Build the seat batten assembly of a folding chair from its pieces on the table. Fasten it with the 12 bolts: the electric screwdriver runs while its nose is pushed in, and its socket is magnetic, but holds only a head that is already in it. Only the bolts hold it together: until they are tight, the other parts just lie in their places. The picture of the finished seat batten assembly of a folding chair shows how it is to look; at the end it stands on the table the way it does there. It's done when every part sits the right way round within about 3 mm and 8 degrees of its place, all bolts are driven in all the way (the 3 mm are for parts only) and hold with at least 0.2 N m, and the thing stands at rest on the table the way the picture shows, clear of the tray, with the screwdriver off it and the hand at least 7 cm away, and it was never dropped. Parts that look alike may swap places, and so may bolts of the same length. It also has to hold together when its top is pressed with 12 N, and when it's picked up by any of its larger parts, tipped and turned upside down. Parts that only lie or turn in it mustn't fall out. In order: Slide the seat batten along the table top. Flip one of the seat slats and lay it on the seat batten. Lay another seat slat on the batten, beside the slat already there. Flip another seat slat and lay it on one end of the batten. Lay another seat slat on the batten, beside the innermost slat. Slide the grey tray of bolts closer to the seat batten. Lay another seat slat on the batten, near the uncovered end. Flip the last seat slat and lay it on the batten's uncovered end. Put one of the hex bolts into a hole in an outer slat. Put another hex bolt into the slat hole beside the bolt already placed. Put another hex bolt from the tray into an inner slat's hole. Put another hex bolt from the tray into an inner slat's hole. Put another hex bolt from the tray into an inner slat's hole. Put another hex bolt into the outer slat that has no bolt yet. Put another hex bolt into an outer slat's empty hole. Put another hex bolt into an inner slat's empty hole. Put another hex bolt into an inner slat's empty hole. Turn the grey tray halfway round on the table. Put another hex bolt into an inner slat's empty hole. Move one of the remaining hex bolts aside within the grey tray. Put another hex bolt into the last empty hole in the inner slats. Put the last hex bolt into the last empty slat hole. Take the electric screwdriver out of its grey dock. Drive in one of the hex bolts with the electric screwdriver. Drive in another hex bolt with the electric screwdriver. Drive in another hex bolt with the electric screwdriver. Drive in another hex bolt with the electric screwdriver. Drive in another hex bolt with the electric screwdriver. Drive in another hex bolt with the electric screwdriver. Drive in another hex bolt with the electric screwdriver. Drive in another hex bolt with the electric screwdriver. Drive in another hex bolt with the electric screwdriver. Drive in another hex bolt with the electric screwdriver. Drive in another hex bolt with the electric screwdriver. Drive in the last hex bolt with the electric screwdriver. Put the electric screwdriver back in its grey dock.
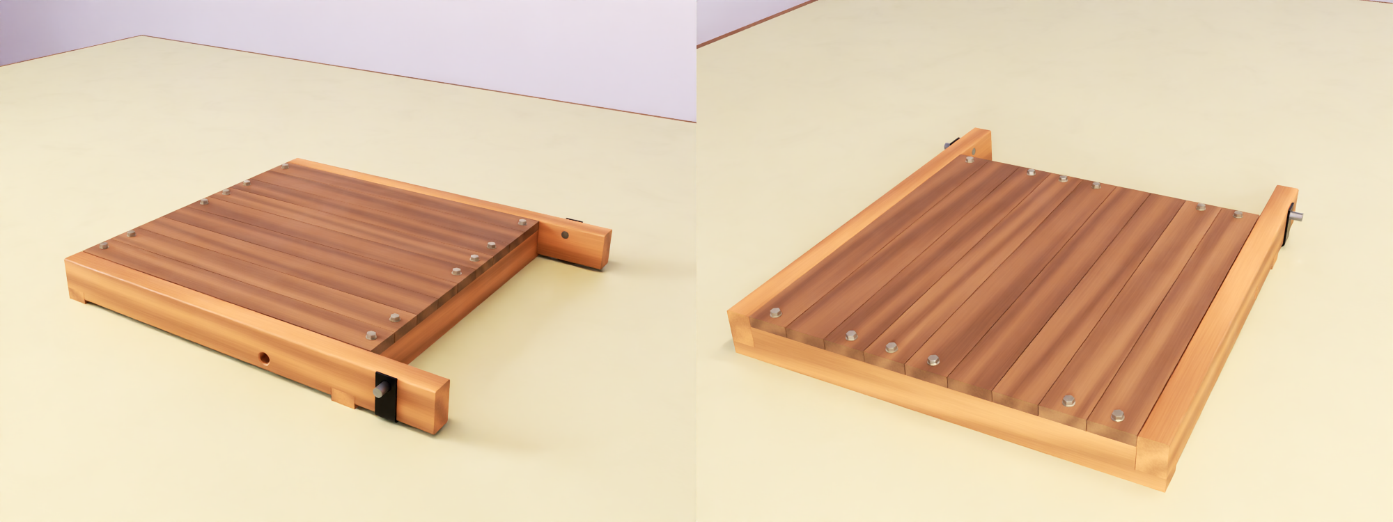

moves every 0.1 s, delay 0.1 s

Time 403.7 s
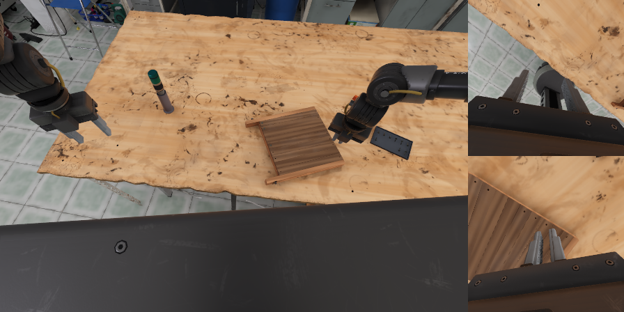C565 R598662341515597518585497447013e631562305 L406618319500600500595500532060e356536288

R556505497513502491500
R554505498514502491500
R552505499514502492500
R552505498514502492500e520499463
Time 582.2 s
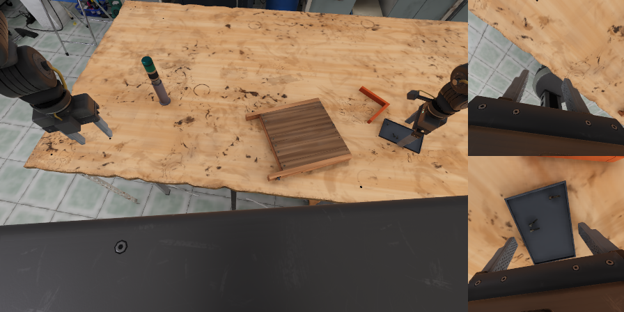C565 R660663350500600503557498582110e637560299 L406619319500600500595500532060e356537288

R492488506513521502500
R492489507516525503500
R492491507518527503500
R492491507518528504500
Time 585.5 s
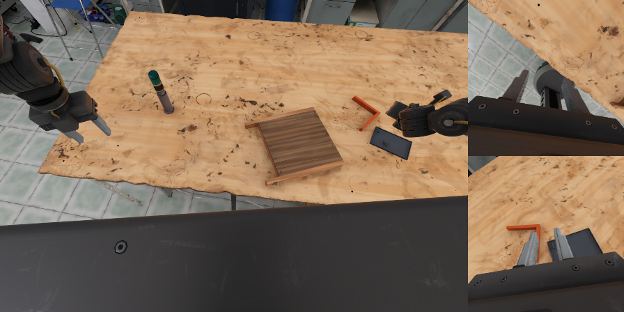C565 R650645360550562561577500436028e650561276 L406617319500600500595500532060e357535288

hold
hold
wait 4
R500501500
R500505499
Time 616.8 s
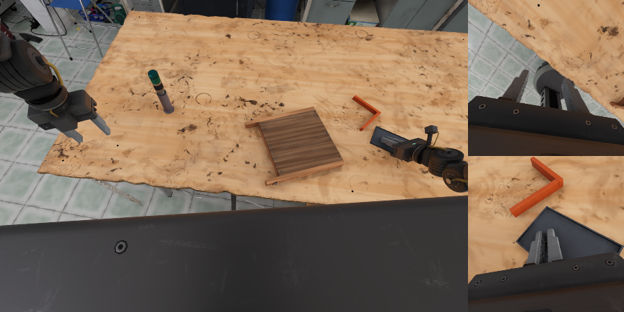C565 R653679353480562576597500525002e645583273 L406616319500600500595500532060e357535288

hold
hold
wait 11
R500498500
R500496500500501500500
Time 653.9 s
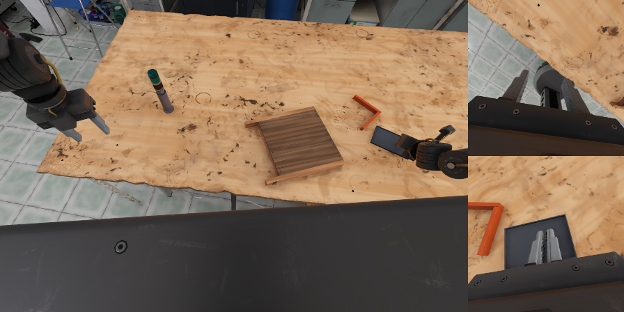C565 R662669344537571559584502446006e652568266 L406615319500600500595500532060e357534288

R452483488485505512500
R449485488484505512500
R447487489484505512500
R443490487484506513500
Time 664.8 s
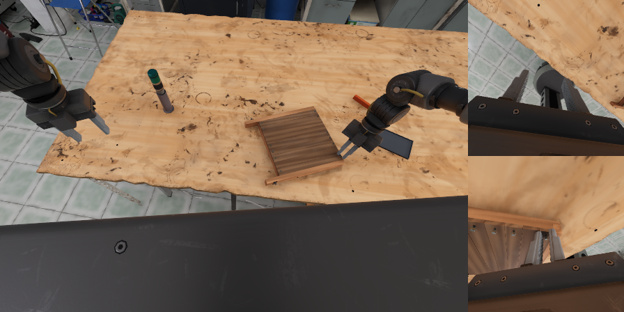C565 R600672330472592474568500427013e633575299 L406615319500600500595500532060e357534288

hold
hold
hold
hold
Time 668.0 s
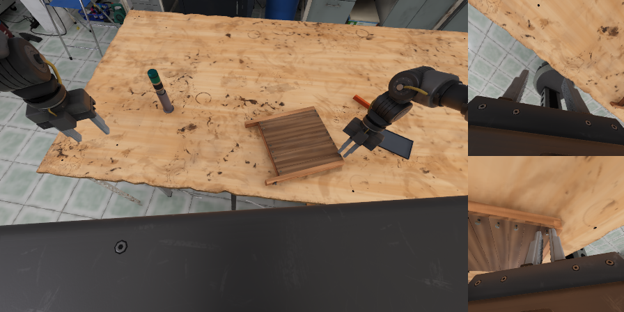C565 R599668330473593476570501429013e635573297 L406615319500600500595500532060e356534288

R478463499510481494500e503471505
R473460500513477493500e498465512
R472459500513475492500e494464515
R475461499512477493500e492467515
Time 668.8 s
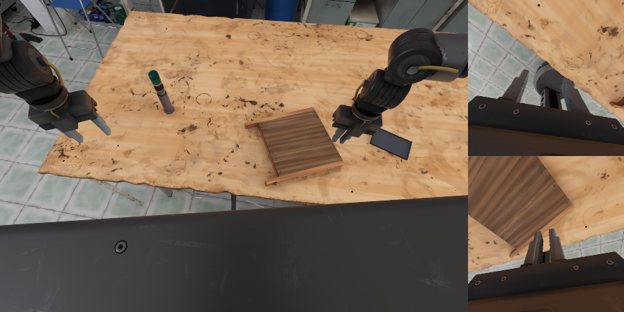C565 R582642330499600499597501477013e632550306 L406618320500600500595500532060e357537289

hold
hold
hold
hold
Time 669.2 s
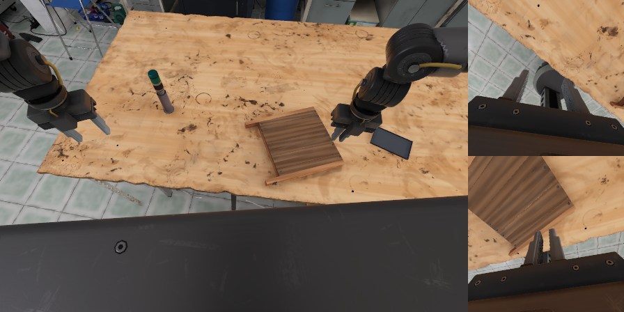C565 R581639329500600500598500479013e632547306 L406616319500600500595500532060e357535288

R500499500 L500499500
R500494500e500492500 L500494500
R500486500 L500486500e500485500
R500477500e500477500 L500478499e500477500
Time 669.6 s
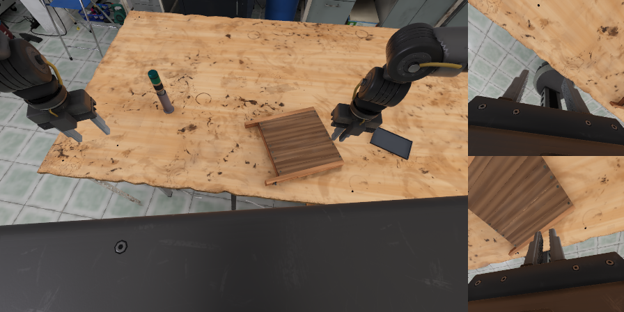C565 R581638329500600500598500479013e632544306 L406615319500600500595500532060e357533288

R500473500e500473500 L500473499e500472500
R500471499e500471500 L500471500e500470500
R500472500e500472500 L500472500e500471500
R500476500e500476500 L500476500e500476501
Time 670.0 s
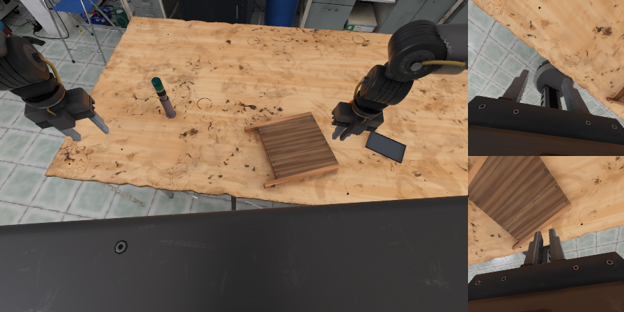C565 R581637329499600500598501479013e632543306 L406614319500600500595500532060e357531288

R500483500 L500483500
R500491500 L500491500
hold
hold
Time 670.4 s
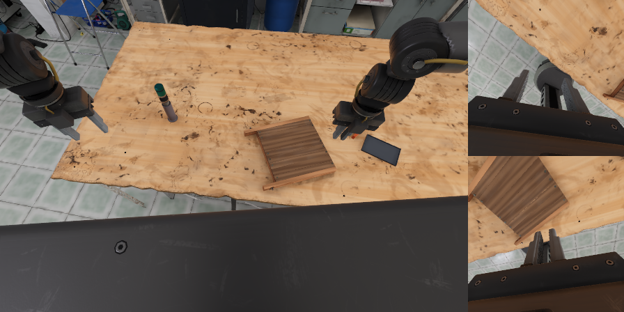C565 R581636329500600500598500479013e632544306 L406613319500600500595500532060e357532288

hold
hold
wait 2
R502500499 L502500502 B500500492
R508500494500502500500 L507500507500502500500 B500500477
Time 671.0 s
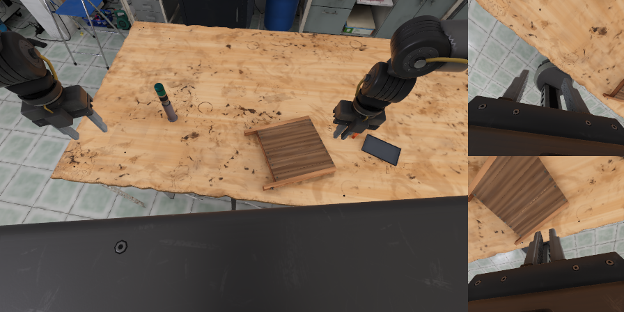C565 R581636329500600500598500479013e632544306 L406613320500600500595500532060e357532288

R518500486500504500500 L517499515500505500500 B500500459
R527501480500506501500 L526498520500507500500 B500500445
R528501480500507501500 L529498520500507501500 B500500437
R522501483500506500500 L523499515500505501500 B500500434
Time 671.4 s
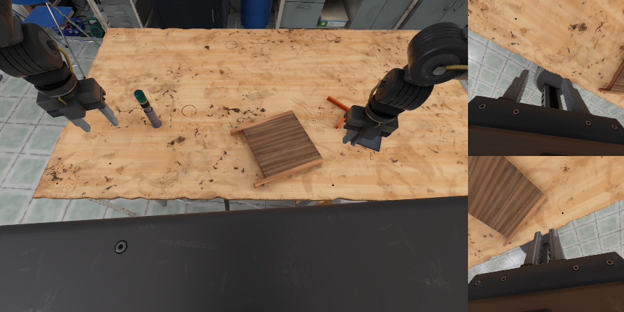C565 R589636322499600500596501471013e640545296 L414613327500600499597500524060e364531296

R512499489 L512500509500503500500 B500500435
R501498495 L501501502 B500500442
R492498504500499500500 L491500495501499499500 B500500455
R484499512500496500500 L483500489501496500500 B499500470
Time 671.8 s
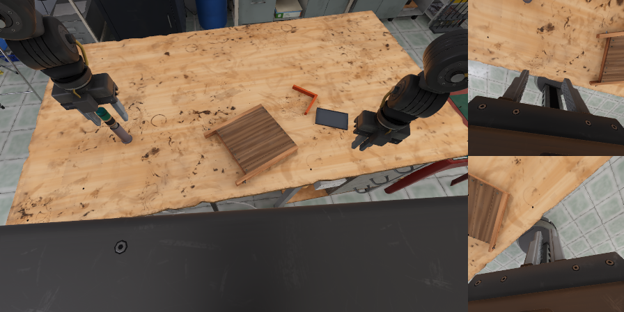C565 R592636320499600500595501469013e640545295 L417613329499600499598501521060e365531298

R478500518500494500500 L478500483500494500500 B499500487
R474500520500493500500 L475501480500493500500
R477499517500495500500 L477501481500494500500
R484499511500496499500 L485500487
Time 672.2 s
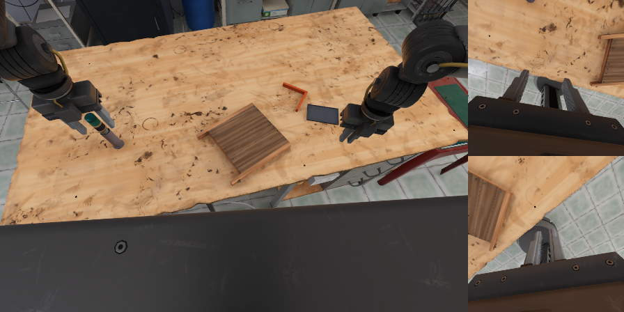C565 R583636328499600500597501478013e634545303 L408613321500600500595500530060e358533290

R493500506 L494499493500498500500
R499500502 L500499498
hold
hold
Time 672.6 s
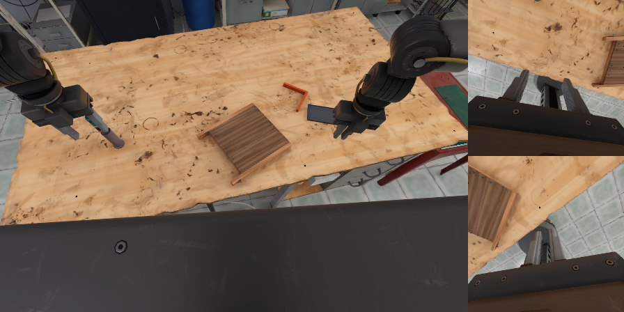C565 R581636329500600500598500479013e631544306 L406612319499600500595500532060e356533288

hold
hold
hold
hold
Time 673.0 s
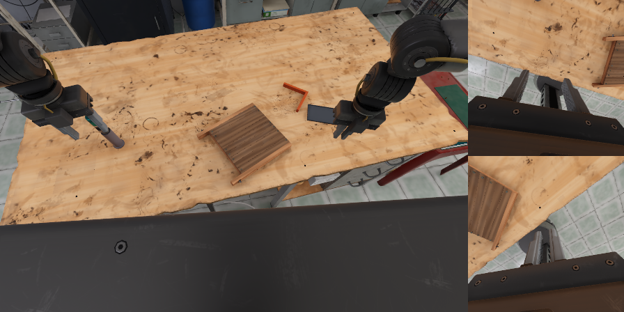C565 R581635329500600500598500479013e632544306 L406613319500600500595500532060e357533288

hold
hold
hold
hold
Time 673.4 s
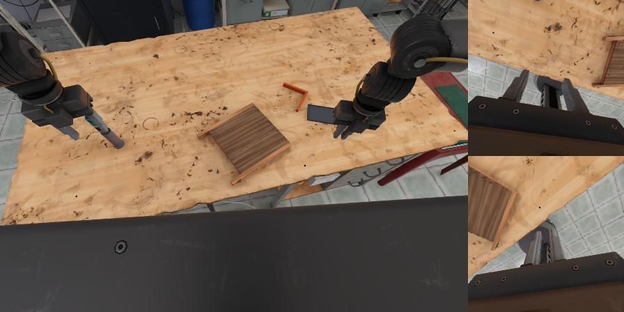C565 R581636329500600500598500479013e632544306 L406613319499600500595500532060e357533288

hold
L498501502500499500500
L495502505500498500500
L489506512500496500500e500496499
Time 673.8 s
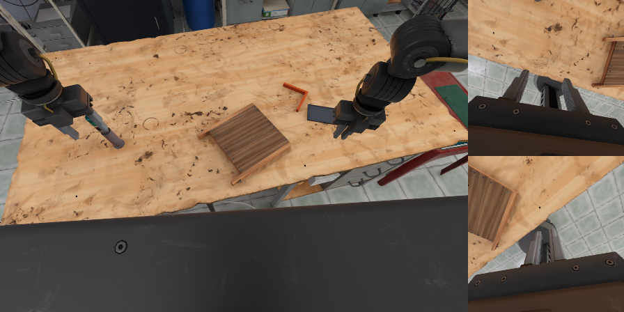C565 R581636329500600500598500479013e632544306 L405613320500600500594500533060e356533288

L482509520500494500500e501491499
L475513528500491500500e503489501
L471516532500489500500e504494504
L468517536501489500500
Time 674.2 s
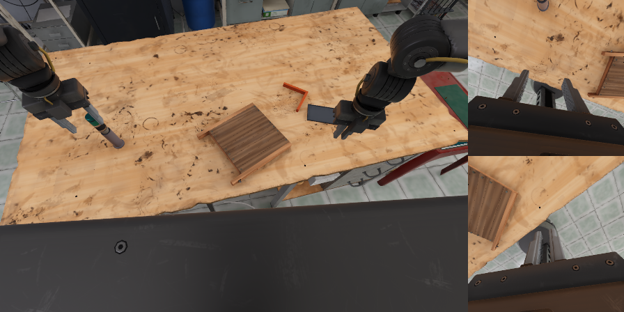C565 R581635329500600500598500479013e632544306 L396618331500600499590500544060e358530288

L466518538501489500500
L465519538501488500505
L466520539501488500500
L469521535500489500506
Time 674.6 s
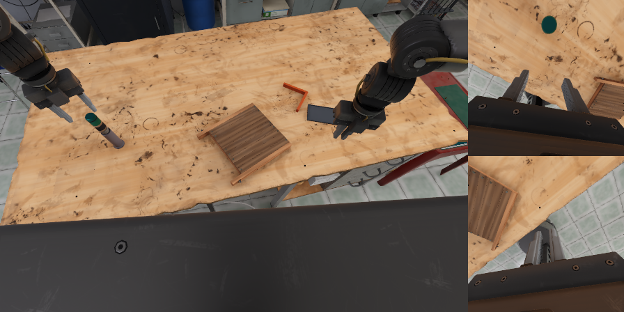C565 R581636329500600500598500479013e632544306 L382626347501600500581500559064e361535294

L472522531500490501500
L477521524501492501504
L484519518501494500500
L490515510501496500500
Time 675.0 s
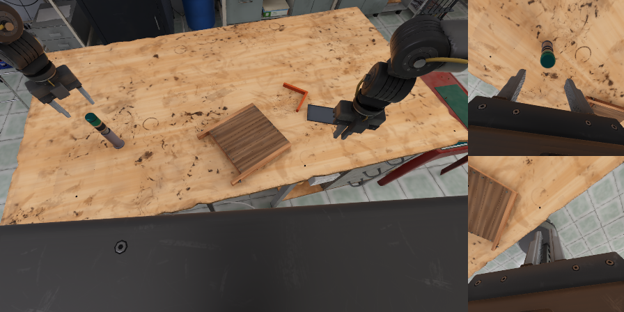C565 R581636329500600500598500479013e632544306 L371635357500600499573500568070e367542301

L496511504
L499507500
hold
hold
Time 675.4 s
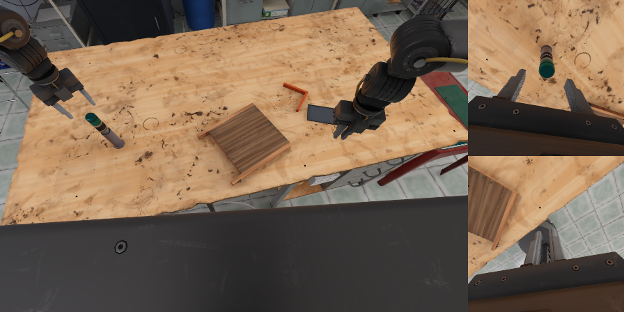C565 R581636329500600500598500479013e632544306 L370638358500600500572500569070e368544302

hold
hold
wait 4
L500502500500500500495e503498502
Re500500500 L501508501
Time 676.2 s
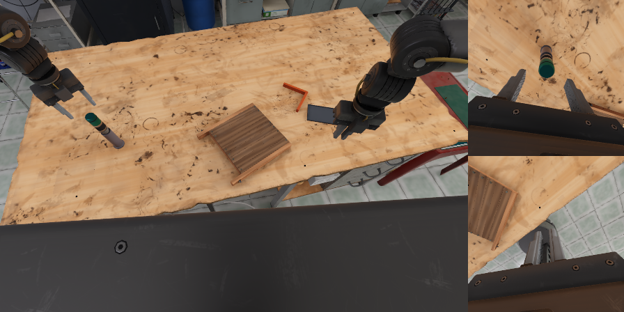C565 R581637329500600500598500479013e632545306 L370639358500600500572500569070e368545302

L501517501500500500490
L500528500
L500529502
L501532500
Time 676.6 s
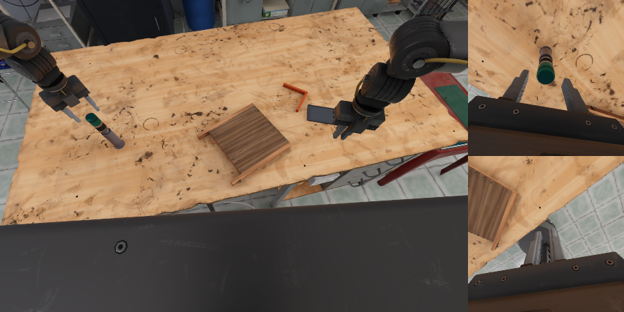C565 R581636329500600500598500479013e632545306 L371648359500600500572500569060e370551304

L501530500
L501528499e508515506
L501523499
L500517499
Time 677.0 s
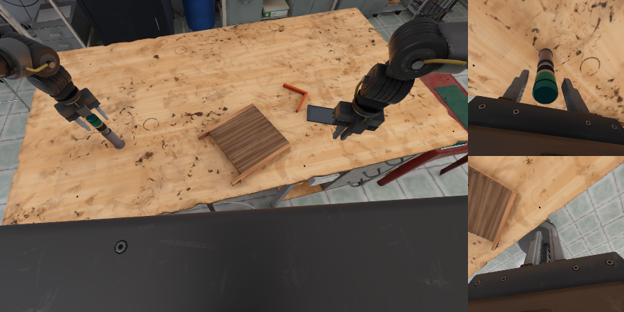C565 R581637329500600500598500479013e632546306 L371661359500600500572500569060e373559306

L499511499
L500504500
hold
L500500500500501500460
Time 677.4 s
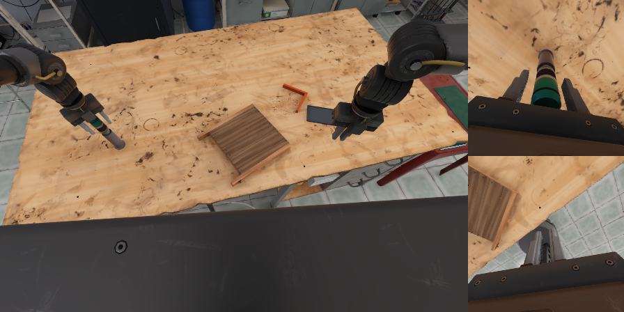C565 R581637329500600500598500479013e632546306 L371664359500600500572500569060e374561307

hold
hold
hold
hold
hold
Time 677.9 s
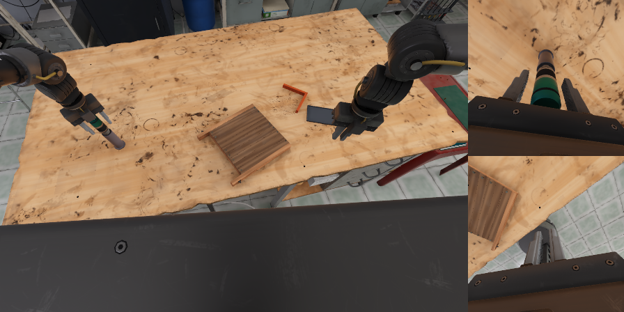C565 R581637329500600500598500479013e632546306 L371664359500600500573500568056e374561307

hold
hold
hold
hold
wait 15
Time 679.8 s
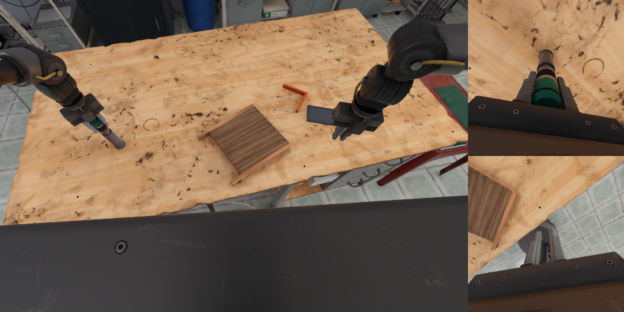C565 R581637329500600500598500479013e632546306 L371664359500600500573500568035e374561307

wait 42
L500497501
L499493501
L500485501
L501477501
L501470500
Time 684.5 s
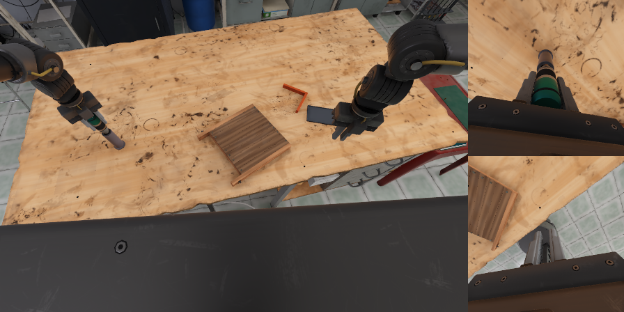C565 R581637329500600500598500479013e632546306 L371660359500600500573500568035e373559306

L500466500
L500464500
L501464500
L503465497
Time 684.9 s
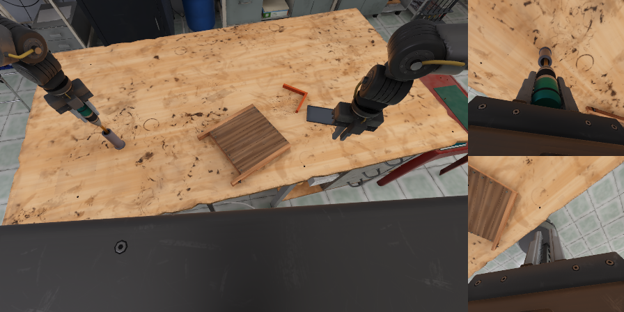C565 R581637329500600500598500479013e632546306 L371645359500600500573500568035e370548304

L505465493500501500500
L511470487500504500500
L517478481500506500500
L526490472499509500500
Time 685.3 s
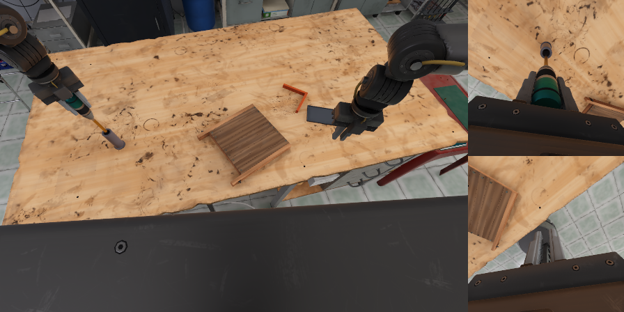C565 R581637329500600500598500479013e632546306 L375633354500600500576500565035e365541299

L532499466499511500500e487494484
L535504461500512500500
L537505459500512499500
L537503459500513499500
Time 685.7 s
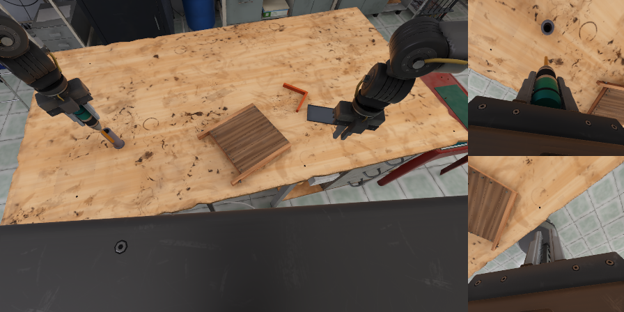C565 R581636329500600500598500479013e632545306 L389633339500600500586500551035e359538292

L535503460499513499500
L531503464499512500500e499499499
L527503469499510500500
L521501476500507500500
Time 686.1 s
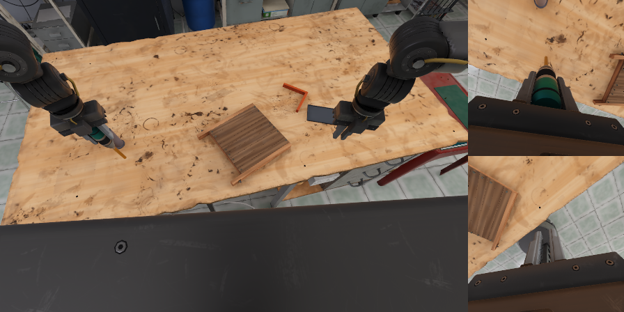C565 R581636329500600500598500479013e632545306 L401634326500600500593500538035e358539291

L514500483500505499500
L508499490
hold
hold
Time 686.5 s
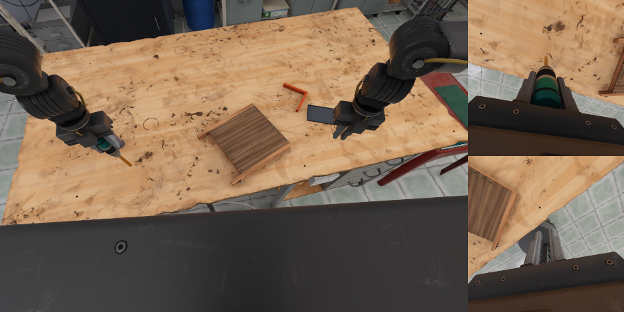C565 R581636329500600500598500479013e632545306 L406634320500600500595499532035e358539292

hold
hold
L500499499
R501500499 L501499500 B500500496
R505500496500501500500 L504499503500502500500 B500500486
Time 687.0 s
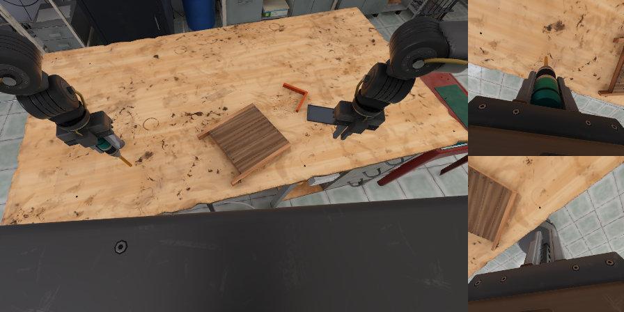C565 R581636329500600500598500479013e632545305 L406635319501600500595499532035e359539292

R511500491500503500500 L511499509500503500500 B500500473
R519500487500505500500 L518499514500504501500 B500500461
R523501484500505500500 L522498517500505501500 B500500450
R522501484500505501500 L522497516500506500500 B500500441
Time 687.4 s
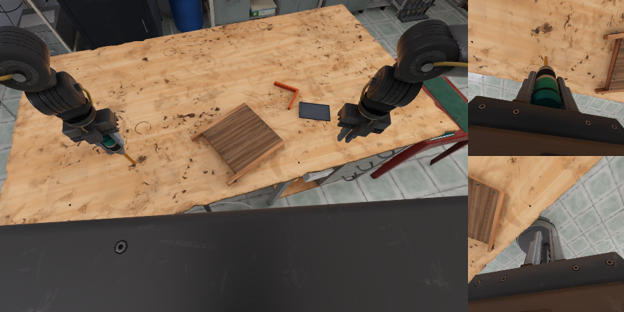C565 R585636326500600500597500476013e636545302 L410635323501600500596499528035e363539296

R518500484500505500500 L519498514500505500500 B500500434
R514499485500504500500 L515499511500504500500 B500500428
R511499488500503500500 L511499508500503500500 B500500425
R509500491500503500500 L509498506501502500500 B500500422
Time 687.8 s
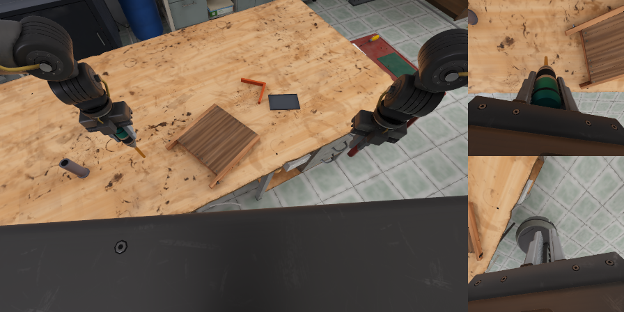C565 R593636319500600500595500469013e645546288 L418635329500600499598500521035e373539307

R506500494 L507498504501502500500 B500500422
B500500424
R499500500 L499499499500500500500 B500500430
R495499504500499500500 L494499495500498500500 B500500437
